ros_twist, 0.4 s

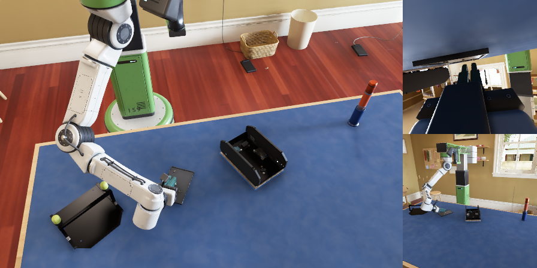R 627 119 793, -78 41 -47, -46 -89 0, 9. Base. Camera 1301 102 1819, -65 13 -75, 19 98 0

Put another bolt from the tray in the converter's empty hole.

twist: {linear: {x: 0.012, y: 0.020, z: -0.014}, angular: {x: 0.00, y: 0.00, z: 0.00}}
gripper: {position: 0.010}
cmd_vel: {linear: {x: 0.000, y: 0.000}, angular: {z: 0.000}}
